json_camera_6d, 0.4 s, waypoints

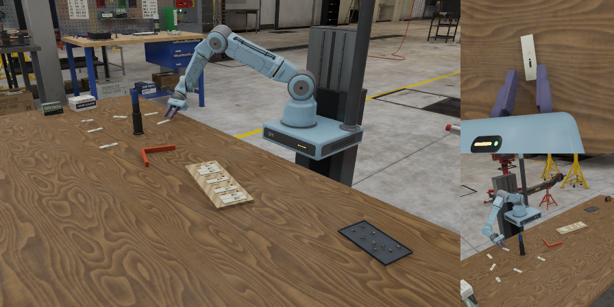R -306 -188 1734, -47 83 -30, -80 -25 55, 28. Base. Camera 551, 0 -92 -40
{"arm": {"position": [-0.306, -0.188, 1.734], "rotation": [-0.380, -0.503, -0.777, -0.796, -0.251, 0.551], "gripper": 0.028}, "base": [0.000, 0.000, 0.000]}

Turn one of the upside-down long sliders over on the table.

{"arm": {"position": [-0.305, -0.177, 1.740], "rotation": [-0.380, -0.502, -0.777, -0.796, -0.251, 0.551], "gripper": 0.028}, "base": [0.000, 0.000, 0.000]}
